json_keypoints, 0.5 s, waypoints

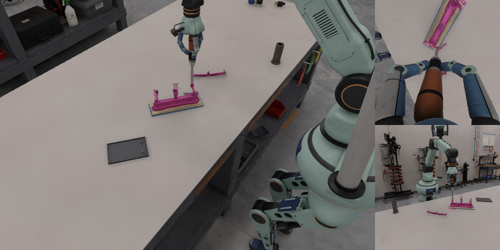R 559 6 230, -3 3 -100, 81 -59 -4, 22, tips 0 -26 145, 14 6 143, -14 7 143. Base. Camera -13 787 836, 42 -55 -73, -80 -60 -1
{"arm": {"points": [562.1, 2.4, 349.6, 541.9, 17.9, 230.5, 575.3, -6.6, 228.8], "thumb": [0.0, -25.7, 145.1], "index": [13.9, 6.4, 143.1], "middle": [-13.7, 6.7, 143.3]}, "base": [0.0, 0.0, 0.000]}

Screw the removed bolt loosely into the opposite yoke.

{"arm": {"points": [552.6, -1.7, 349.5, 552.9, 16.9, 230.2, 554.1, -9.8, 229.1], "thumb": [0.0, 4.3, 128.1], "index": [-8.6, -12.6, 124.1], "middle": [7.2, -11.5, 125.3]}}
